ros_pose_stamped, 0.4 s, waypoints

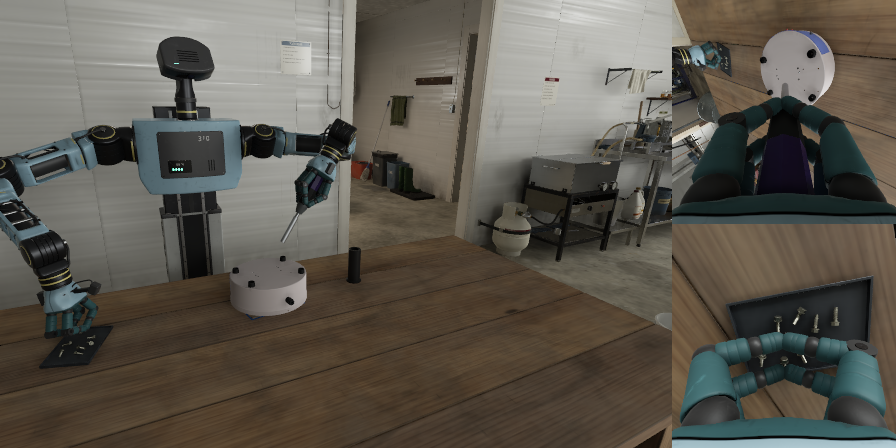R 455 -325 775, 8 17 -98, 90 -44 0, 0, tips 19 -6 107, 19 5 106, -19 6 107, -19 -6 107. L 432 254 1044, 11 -56 -82, -1 82 -57, 0, tips 21 4 130, 19 -8 132, -19 -6 131, -19 8 132. Base. Camera 1442 -149 1320, -85 42 -30, 44 90 2
right_pose: {position: {x: 0.4554, y: -0.3250, z: 0.7751}, orientation: {x: -0.846, y: -0.525, z: -0.080, w: 0.051}}
right_gripper: {position: 0.0000}
right_thumb: {thumb_x: 0.0186, thumb_y: -0.0058, thumb_z: 0.1069}
right_index: {index_x: 0.0186, index_y: 0.0046, index_z: 0.1057}
right_middle: {middle_x: -0.0186, middle_y: 0.0058, middle_z: 0.1067}
right_ring: {ring_x: -0.0186, ring_y: -0.0055, ring_z: 0.1068}
left_pose: {position: {x: 0.4320, y: 0.2535, z: 1.0437}, orientation: {x: -0.018, y: 0.954, z: -0.296, w: 0.051}}
left_gripper: {position: 0.0000}
left_thumb: {thumb_x: 0.0209, thumb_y: 0.0037, thumb_z: 0.1302}
left_index: {index_x: 0.0186, index_y: -0.0076, index_z: 0.1316}
left_middle: {middle_x: -0.0186, middle_y: -0.0058, middle_z: 0.1310}
left_ring: {ring_x: -0.0186, ring_y: 0.0081, ring_z: 0.1316}
base: {forward: 0.0000, left: 0.0000, turn_left: 0.000}

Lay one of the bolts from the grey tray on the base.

right_pose: {position: {x: 0.4623, y: -0.1827, z: 0.8494}, orientation: {x: -0.781, y: -0.618, z: -0.070, w: 0.055}}
right_gripper: {position: 0.0001}
right_thumb: {thumb_x: 0.0186, thumb_y: -0.0004, thumb_z: 0.1030}
right_index: {index_x: 0.0186, index_y: -0.0032, index_z: 0.0995}
right_middle: {middle_x: -0.0186, middle_y: -0.0030, middle_z: 0.0997}
right_ring: {ring_x: -0.0186, ring_y: 0.0033, ring_z: 0.0997}
left_pose: {position: {x: 0.4320, y: 0.2541, z: 1.0444}, orientation: {x: -0.018, y: 0.954, z: -0.296, w: 0.050}}
left_thumb: {thumb_x: 0.0187, thumb_y: -0.0175, thumb_z: 0.1171}
left_index: {index_x: 0.0186, index_y: 0.0270, index_z: 0.1068}
left_middle: {middle_x: -0.0186, middle_y: 0.0263, middle_z: 0.1075}
left_ring: {ring_x: -0.0186, ring_y: -0.0264, ring_z: 0.1079}
